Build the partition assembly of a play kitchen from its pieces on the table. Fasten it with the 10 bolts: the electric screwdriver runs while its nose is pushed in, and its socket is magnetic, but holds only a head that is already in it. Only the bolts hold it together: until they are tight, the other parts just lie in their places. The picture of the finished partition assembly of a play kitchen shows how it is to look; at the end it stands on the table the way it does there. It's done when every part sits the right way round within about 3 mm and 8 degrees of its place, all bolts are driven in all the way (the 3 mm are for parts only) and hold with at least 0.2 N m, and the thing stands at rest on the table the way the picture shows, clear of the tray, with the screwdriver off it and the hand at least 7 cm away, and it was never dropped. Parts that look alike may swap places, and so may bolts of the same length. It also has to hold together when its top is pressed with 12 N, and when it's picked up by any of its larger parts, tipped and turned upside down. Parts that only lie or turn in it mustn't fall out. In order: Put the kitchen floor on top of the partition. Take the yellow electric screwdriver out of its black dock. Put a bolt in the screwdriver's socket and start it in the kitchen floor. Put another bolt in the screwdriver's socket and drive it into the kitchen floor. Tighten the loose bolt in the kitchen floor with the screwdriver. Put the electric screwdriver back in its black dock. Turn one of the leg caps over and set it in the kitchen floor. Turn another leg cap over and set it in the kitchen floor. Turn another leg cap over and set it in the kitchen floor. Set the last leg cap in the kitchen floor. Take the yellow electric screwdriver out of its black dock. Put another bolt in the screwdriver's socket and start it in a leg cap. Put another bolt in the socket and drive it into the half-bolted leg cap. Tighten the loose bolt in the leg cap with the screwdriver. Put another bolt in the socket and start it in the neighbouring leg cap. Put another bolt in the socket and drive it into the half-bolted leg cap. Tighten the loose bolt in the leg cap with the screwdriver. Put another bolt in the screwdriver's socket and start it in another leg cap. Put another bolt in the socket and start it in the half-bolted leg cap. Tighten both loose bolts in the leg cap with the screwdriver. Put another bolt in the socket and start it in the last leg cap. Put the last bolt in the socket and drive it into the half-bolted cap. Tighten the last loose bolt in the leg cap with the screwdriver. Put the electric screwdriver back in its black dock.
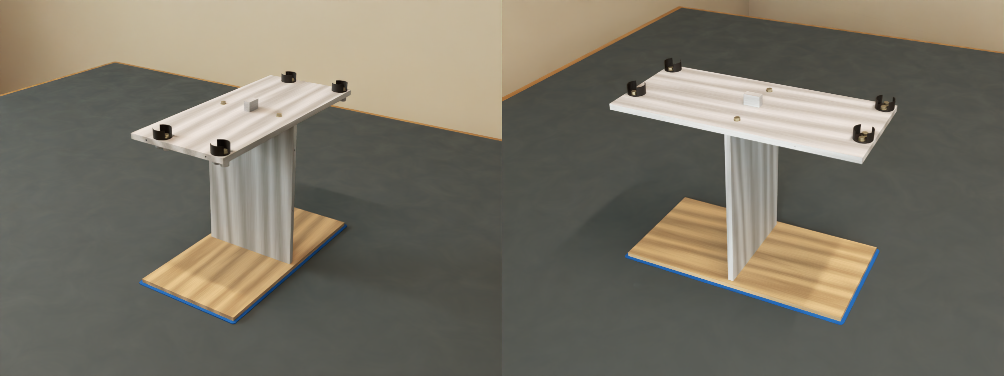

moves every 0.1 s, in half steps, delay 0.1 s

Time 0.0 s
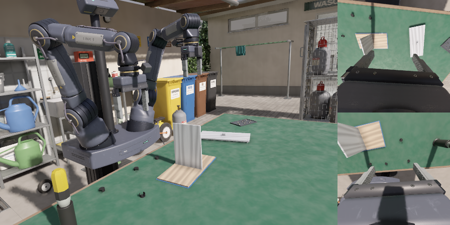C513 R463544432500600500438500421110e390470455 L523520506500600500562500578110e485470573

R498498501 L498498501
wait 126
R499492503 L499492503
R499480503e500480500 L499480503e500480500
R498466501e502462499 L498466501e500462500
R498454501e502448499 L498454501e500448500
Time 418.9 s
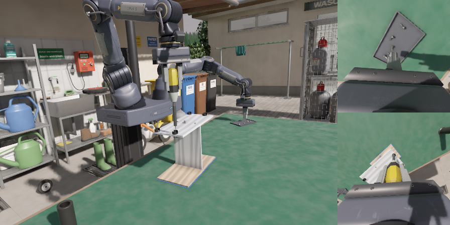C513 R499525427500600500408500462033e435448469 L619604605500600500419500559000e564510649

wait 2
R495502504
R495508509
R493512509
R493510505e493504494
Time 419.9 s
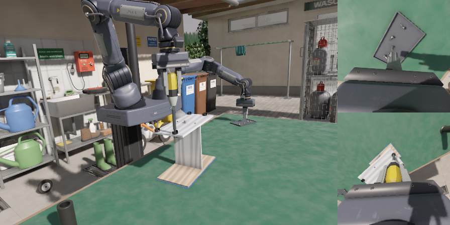C513 R498529428500600500408500462033e434449468 L619604605500600500419500559000e564510649

hold
hold
hold
hold
hold
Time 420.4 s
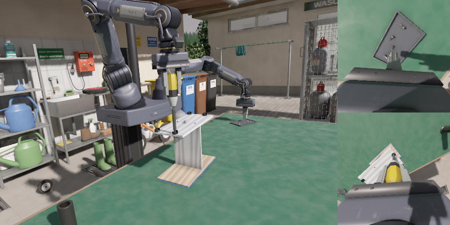C513 R498529428500600500408500462033e434449468 L619604605500600500419500559000e564510649

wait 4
R496496502
R495494504
R493496505
R493496505
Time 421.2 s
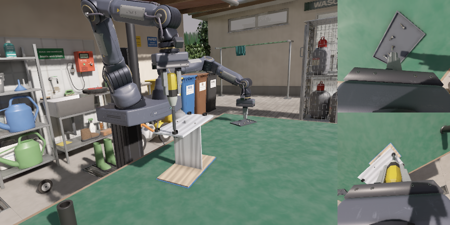C513 R497528429500600500408500462033e433448469 L619604605500600500419500559000e564510649

R493498503
R494500500
R496502500
hold
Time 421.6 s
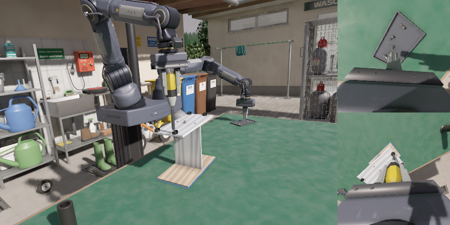C513 R497528429500600500408500462033e433448469 L619604605500600500419500559000e564510649

R498502501
hold
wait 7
R496500502
hold
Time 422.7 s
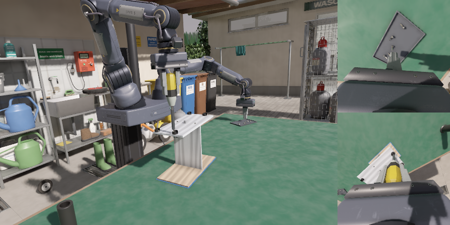C513 R497528429500600500408500462033e433448469 L619604605500600500419500559000e564510649

R495500498
R496500495
R498498496
R500498500
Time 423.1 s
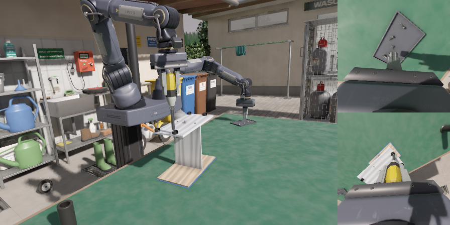C513 R497529429500600501408500462033e433448469 L619604605500600500419500559000e564510649

R500498504
hold
R494496502
R493496499
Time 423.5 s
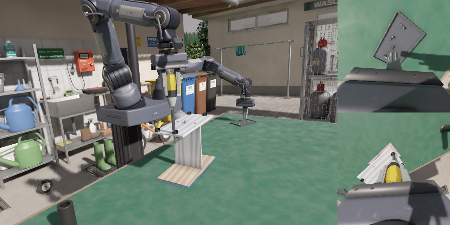C513 R497529429500600500408500462033e433448469 L619604605500600500419500559000e564510649

R497496497
R501498497
hold
R499498503
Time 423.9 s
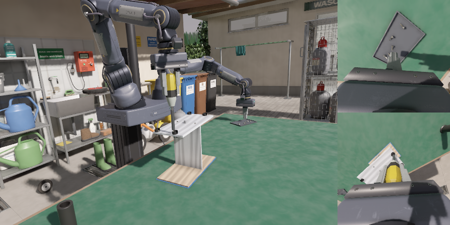C513 R497529429500600500408500462033e433448469 L619604605500600500419500559000e564510649

R497498503
hold
R496498502
hold
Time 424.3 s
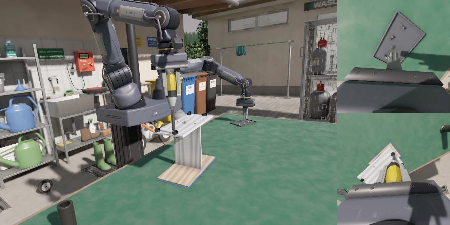C513 R497529429500600500408500462033e433448469 L619604605500600500419500559000e564510649

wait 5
R498498501
R498500501
R497502499
R497504499
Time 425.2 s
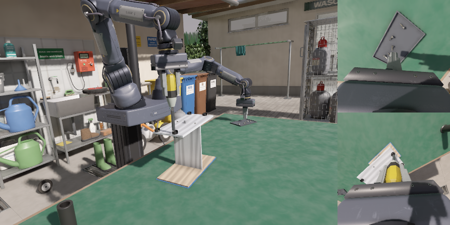C513 R497530429500600500408500462033e433448469 L619604605500600500419500559000e564510649

hold
R498502501
hold
R496500502
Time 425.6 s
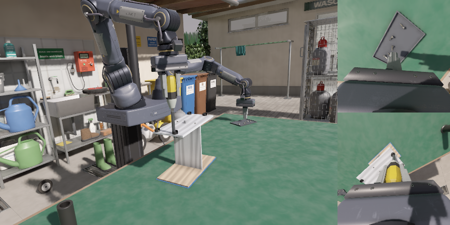C513 R497530429500600500408500462033e433449469 L619604605500600500419500559000e564510649

hold
hold
R498500501
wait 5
R498502501
R498504501
R498508501
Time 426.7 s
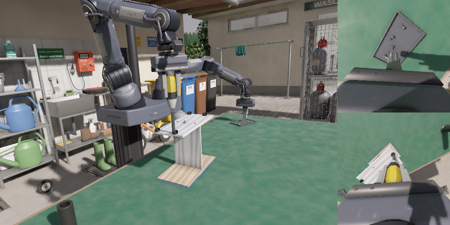C513 R497531429500600500408500462033e434449469 L619604605500600500419500559000e564510649

R496508502
R496508502
hold
R497508499
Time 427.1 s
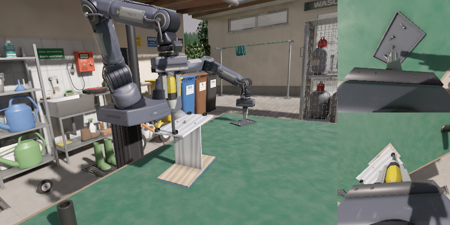C513 R497531429500600500408500462033e433449469 L619604605500600500419500559000e564510649

hold
hold
hold
hold
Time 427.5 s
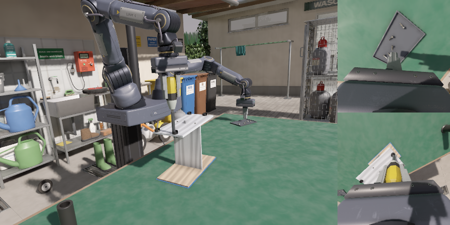C513 R497531429500600500408500462033e434449468 L619604605500600500419500559000e564510649

hold
hold
R496504500
R496500500
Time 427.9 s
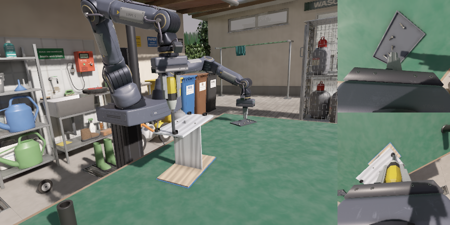C513 R497531429500600500408500462033e434449468 L619604605500600500419500559000e564510649

R496498500
R497498499
R498498501 L498498501
hold
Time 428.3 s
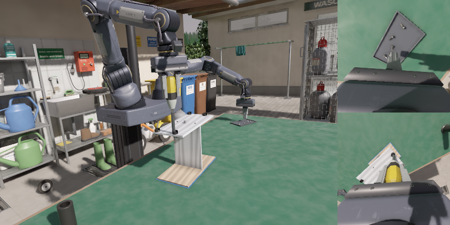C513 R497531429500600500408500462033e434449469 L619604605500600500419500559000e564510649

hold
hold
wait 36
L497500499
L493504494
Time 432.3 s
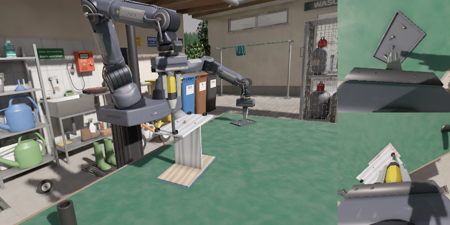C513 R497531429500600500408500462033e433449469 L619604605500600500419500559000e564510649

L489508489
L488510487
L491510489
L493510494500502500500
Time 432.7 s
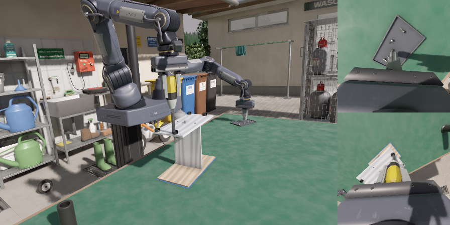C513 R497531429500600500408500462033e433449469 L617606603500600500419500559000e565511648

L497510497
L497508499
L497504499
L497500499
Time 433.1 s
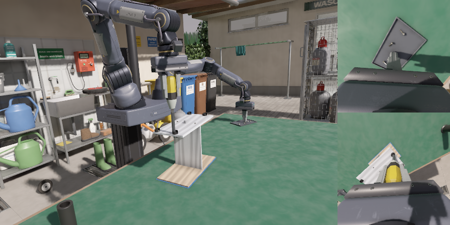C513 R497531429500600500408500462033e434449469 L617608602500600500420500560000e565512648

L495500498
L493500494
L493500494
L493500492
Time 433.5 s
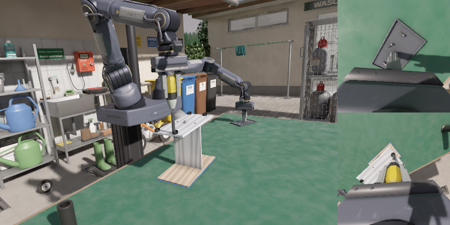C513 R497531429500600500408500462033e433449469 L616608601500600500420500560000e565512648

L493500492
L493500494
L495500498
hold
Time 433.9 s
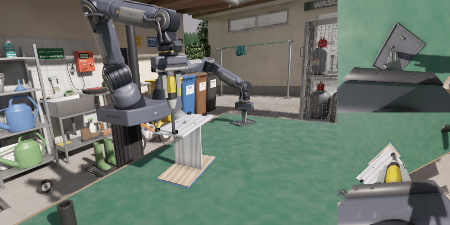C513 R497531429500600500408500462033e434449469 L615608600500600500420500560000e565512647

hold
L498498501
L498496501
L498492501
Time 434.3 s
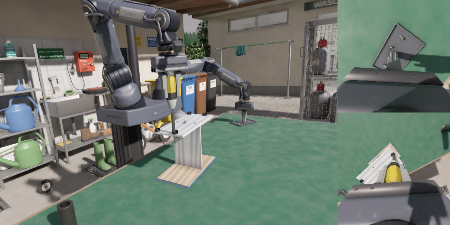C513 R497531429500600500408500462033e434449469 L615608600500600500420499560000e565512648

L500490500
hold
hold
L498498501
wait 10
L498498501500500500514
L498492501501500497510
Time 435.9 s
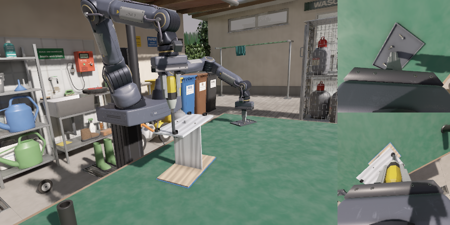C513 R497531429500600500408500462033e433449469 L615607600500600500420499560000e565511648

L502486504
L507482506503500497500
L512482508
L511490506504500498500
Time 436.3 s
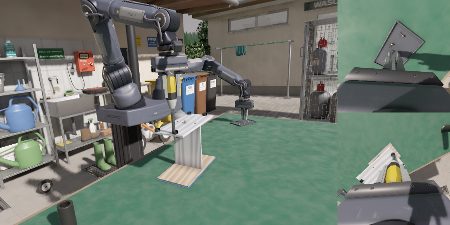C513 R497531429500600500408500462033e433449469 L617604601502600502420500560010e565509648

L506498504
L503500501
hold
hold
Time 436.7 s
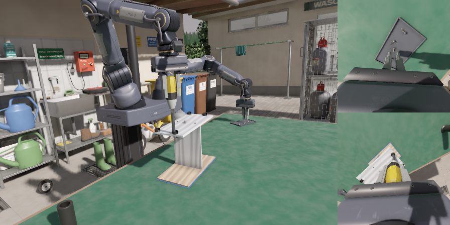C513 R497531429500600500408500462033e433449469 L618604602502600503420500560010e566509647

hold
hold
hold
hold
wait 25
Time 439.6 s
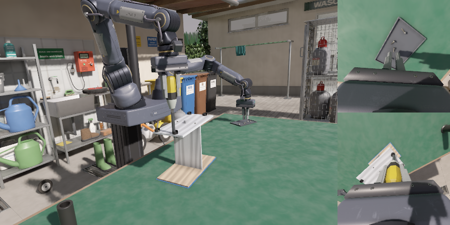C513 R497531429500600500408500462033e433449469 L618604602502600503420500560010e566509647

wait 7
L498500501e499508503
L498508501500496500500
L499518503500494500500
L498520501499496498500
L498516501
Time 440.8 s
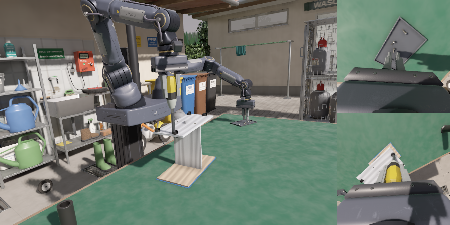C513 R497531429500600500408500462033e434448469 L618607602502600503418500557010e566512647

L498512501
L500510500
L500508500
L498504501
